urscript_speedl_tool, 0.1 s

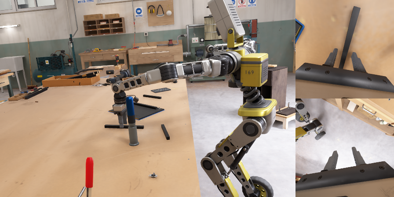R 457 396 2004, 0 100 0, -51 0 86, 45. L -176 496 1352, 1 100 1, -27 1 -96, 45. Base. Camera 521, -2 26 97, 100 8 0

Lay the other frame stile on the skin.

speedl(in_tool([0.000, 0.000, 0.000, 0.00, 0.00, 0.00]), a=5) # right
rq_move(151) # right
speedl(in_tool([-0.002, -0.001, 0.023, 0.00, 0.00, 0.00]), a=5) # left
rq_move(151) # left
set_base([0.000, 0.000, 0.00])
